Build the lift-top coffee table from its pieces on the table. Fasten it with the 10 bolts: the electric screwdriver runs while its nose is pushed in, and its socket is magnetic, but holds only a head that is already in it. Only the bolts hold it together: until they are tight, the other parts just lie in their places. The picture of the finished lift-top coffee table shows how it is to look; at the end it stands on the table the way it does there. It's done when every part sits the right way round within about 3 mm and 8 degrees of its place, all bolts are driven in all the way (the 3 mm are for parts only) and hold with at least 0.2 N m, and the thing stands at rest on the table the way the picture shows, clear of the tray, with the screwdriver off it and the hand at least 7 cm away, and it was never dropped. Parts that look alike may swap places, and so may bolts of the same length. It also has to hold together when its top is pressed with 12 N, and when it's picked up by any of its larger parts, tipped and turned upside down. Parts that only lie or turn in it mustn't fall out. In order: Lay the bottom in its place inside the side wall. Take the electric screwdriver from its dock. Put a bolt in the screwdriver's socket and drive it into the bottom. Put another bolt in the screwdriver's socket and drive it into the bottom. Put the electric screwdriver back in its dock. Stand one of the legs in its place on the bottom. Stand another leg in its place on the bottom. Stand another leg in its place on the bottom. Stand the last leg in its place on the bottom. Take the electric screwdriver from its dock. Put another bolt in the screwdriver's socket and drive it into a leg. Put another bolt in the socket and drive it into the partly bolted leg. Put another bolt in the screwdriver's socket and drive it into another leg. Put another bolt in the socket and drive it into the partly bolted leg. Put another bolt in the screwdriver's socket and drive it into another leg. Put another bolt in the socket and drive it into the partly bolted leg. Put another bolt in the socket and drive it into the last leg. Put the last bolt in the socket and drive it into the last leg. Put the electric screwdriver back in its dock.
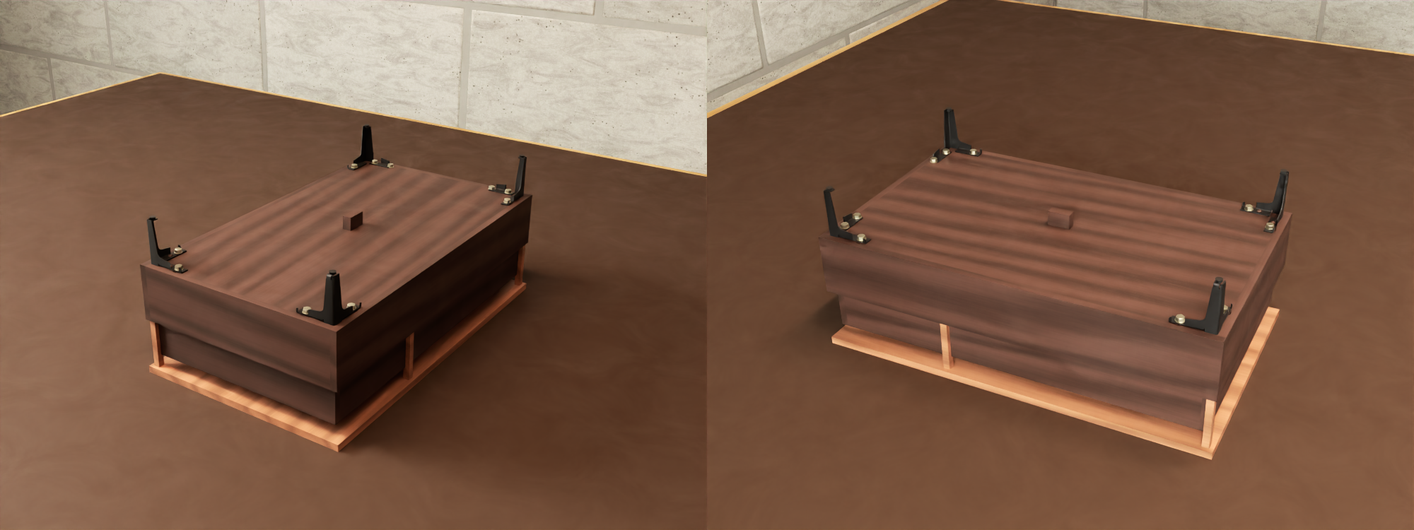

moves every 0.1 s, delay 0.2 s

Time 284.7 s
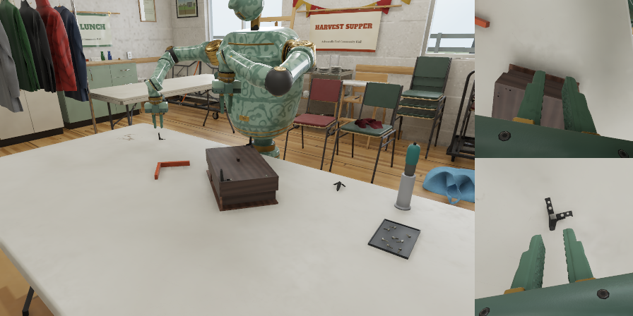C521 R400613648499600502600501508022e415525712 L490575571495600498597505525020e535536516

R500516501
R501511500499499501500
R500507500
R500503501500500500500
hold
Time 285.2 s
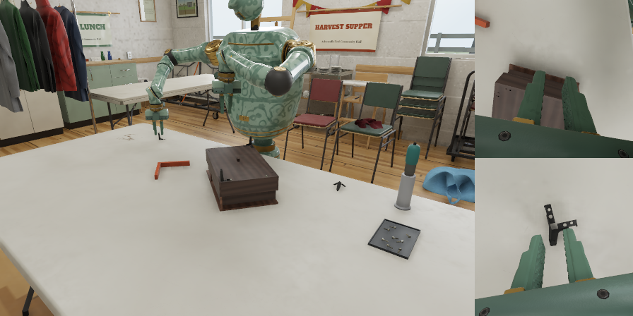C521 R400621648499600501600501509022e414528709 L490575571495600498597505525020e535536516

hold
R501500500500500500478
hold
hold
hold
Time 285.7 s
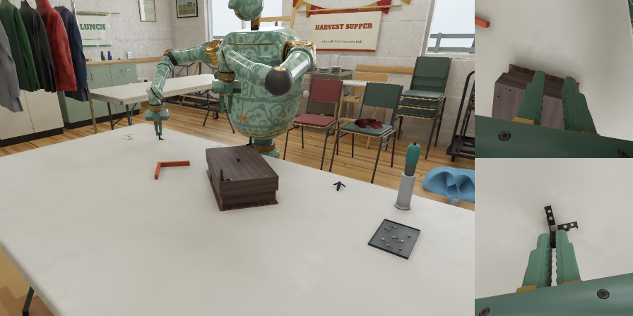C521 R400622649499600501600501509006e414528709 L490575571495600498597505525020e535536516

hold
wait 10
R500500500 L501500499
R499497499 L504499495500503500500
R500493499 L508497489500507500500
R503486496500501500500 L517496478500513500500
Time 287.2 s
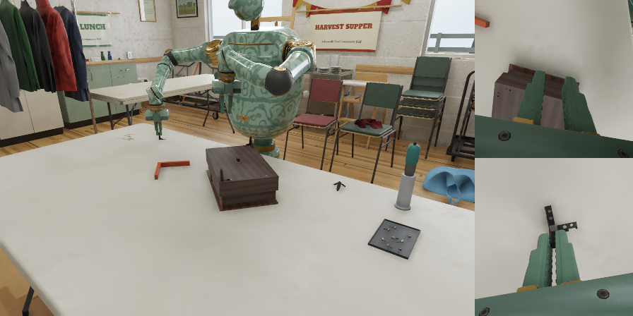C521 R400621649499600502600501509006e414528709 L490575571495600498597505525020e536536516

R506480492500503500500 L526495469500519499500
R512480481500507500500 L531495463499523499500e549508490
R519484471500511500500 L532494461499524499500
R524488463500514500500 L532495460499525499500
R528491459500515500500 L532496460499525499500
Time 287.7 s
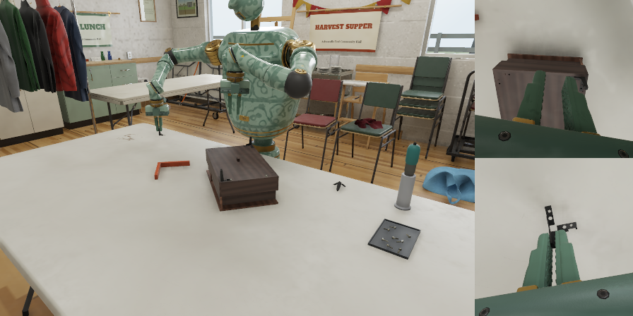C521 R402614644499600501600501503006e413527709 L500573557495600500600505497020e553539511

R531491458500516500500 L532497461499525498500e551498503
R531489458500516500500 L532496461499525498500
R531489459500516499500e488510456 L531495460499524499500e546493508
R530490460500516499500 L530495461499524499500
R529490460500516500500 L529495460499525499500
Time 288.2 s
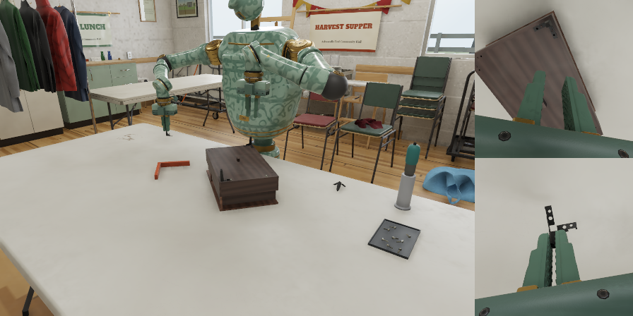C521 R417608622499600502597501475006e406536692 L516570535497600500587503452020e582539511

R528490459500516500500 L530495459499525499500
R528490459499516500500 L531495459499525499500
R529490459499516500500 L530494460499524499500e525489510
R530490460499516500500 L530494463499523499500
R530490460500516500500 L528495468499521499500
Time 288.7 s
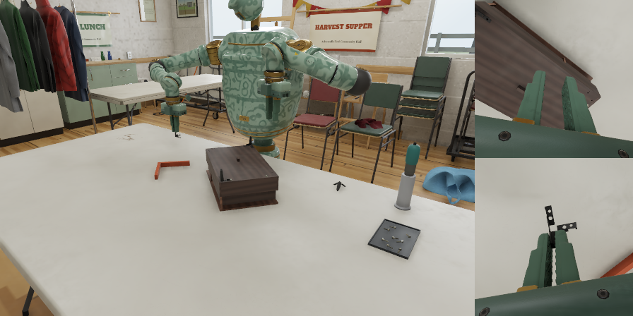C521 R432603599500600502585501447006e402539665 L532568513498600501556501417020e602537516

R531489461500516499500 L521497477499516499500
R531488461499516499500 L512499486499510499500
R530489459499516500500 L505499494
R530490457499516500500 L502500499500501500500
R531490457499516500500
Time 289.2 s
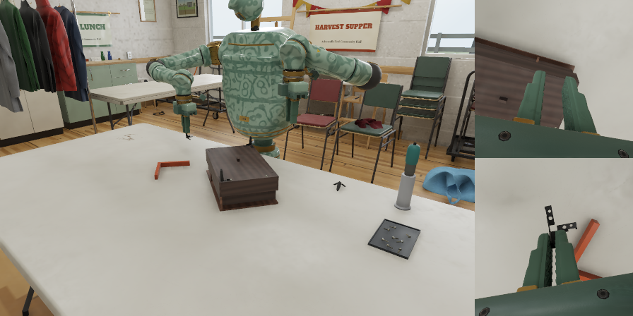C521 R448597577501600502565501424006e407536636 L544566497500600500526500403020e610533520

R531490458499516500500e531494460
R530489460499516500500
R529489463499516500500
R525493466499514500500
R519499471498511500500
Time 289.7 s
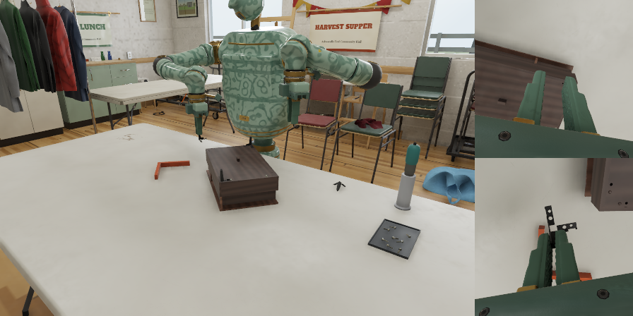C521 R464592553501600502538502408006e423531612 L545566497500600500525500403020e610533520

R511506481498507499500
R504511491
R500510497
R499506500500500500500
L500499501
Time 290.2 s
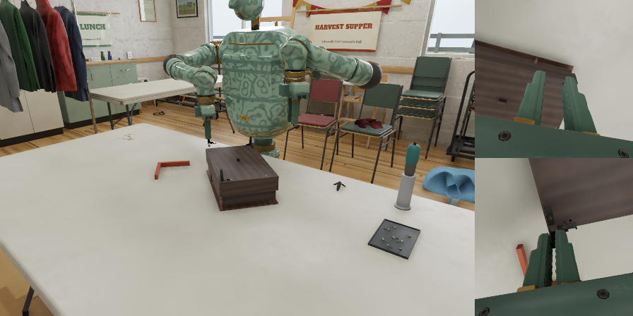C521 R472593540502600501522501402006e435530602 L545566497500600500525500403020e610533520

hold
hold
hold
hold
hold
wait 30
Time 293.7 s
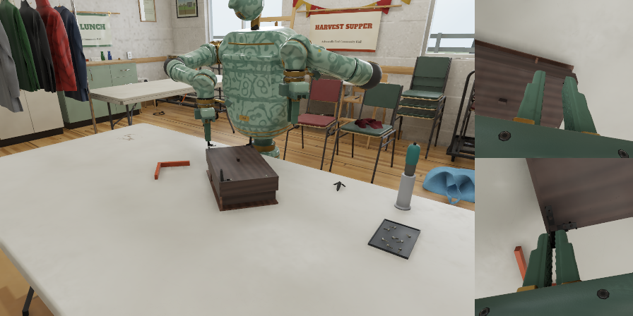C521 R472594540502600501522501402006e435531602 L545566497500600500525500403020e610533520

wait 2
R500501501499499501500
R499504502496497500500
R498506502495495500500
R499504501497497500500
R500502500
R501501500
R500501500
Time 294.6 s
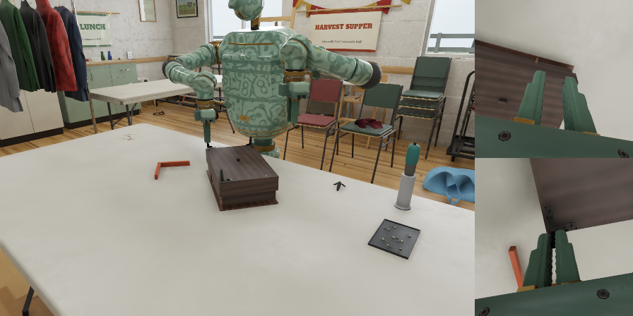C521 R471596540501600496526496404006e433533604 L544566497500600500525500403020e610533520

R500502500
R500502500
hold
R500501500
hold
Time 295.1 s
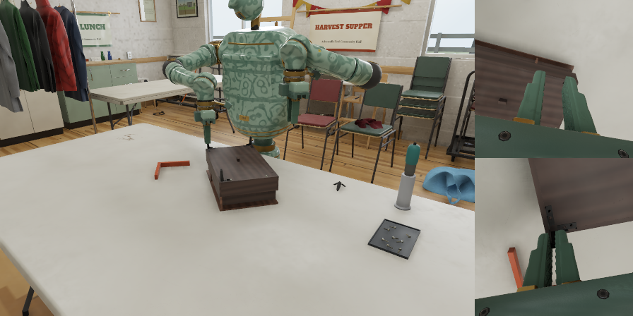C521 R472597540501600496526496404006e433534604 L545566497500600500525500403020e610533520

hold
hold
hold
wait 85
R500501500499500500515
R500501500499500500514
